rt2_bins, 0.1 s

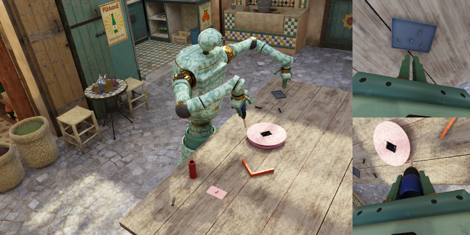R 471 -212 289, -1 32 -95, 0 -95 -32, 37. L 394 564 68, 0 1 -100, -65 76 0, 8. Base. Camera 1156 -1445 1173, -59 61 -54, 76 64 -11

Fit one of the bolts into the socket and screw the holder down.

0 134 144 129 132 129 128 208 128 128 128 128 128 128 234 128 128 128
